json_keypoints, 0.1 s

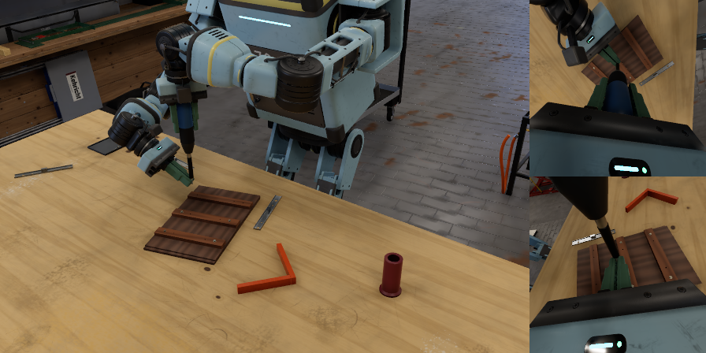R 430 -32 112, -22 80 -56, 96 27 0, 2. L 426 -21 267, 0 0 -100, -82 57 0, 35. Base. Camera 1262 930 836, -66 -56 -50, -63 78 -3
{"right": {"points": [456.4, -127.5, 179.7, 419.2, -34.9, 112.2, 440.3, -29.0, 112.2]}, "left": {"points": [425.9, -21.0, 387.1, 402.9, -5.5, 267.1, 448.2, -37.3, 267.1]}, "base": [0.0, 0.0, 0.000]}

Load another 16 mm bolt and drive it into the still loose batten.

{"right": {"points": [456.8, -127.2, 181.6, 420.5, -34.3, 114.1, 439.7, -29.0, 114.1]}, "left": {"points": [425.6, -21.0, 388.4, 417.0, -15.6, 268.4, 433.6, -27.3, 268.4]}}
